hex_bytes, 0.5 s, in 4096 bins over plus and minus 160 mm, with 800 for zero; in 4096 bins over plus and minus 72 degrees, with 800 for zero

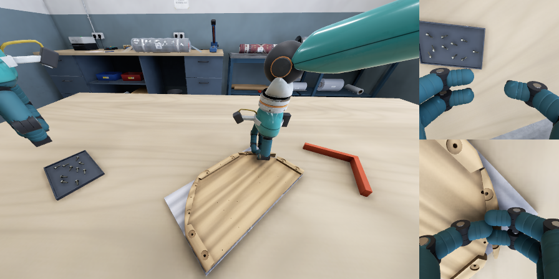R 140 273 303, 0 100 5, 10 -5 99, 0, tips 0 -6 128, 12 4 130, -12 4 130. L -296 142 200, 0 100 0, 81 0 -58, 30, tips 0 24 130, 12 -23 131, -12 -23 131. Base. Head 3 36. Camera 292, 0 59 81, 100 0 0

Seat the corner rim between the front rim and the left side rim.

8028007F7800800800FFF80081D7E98007E77FB8007EF801800800800800800800C2C800800800800800800800800800800800800800800
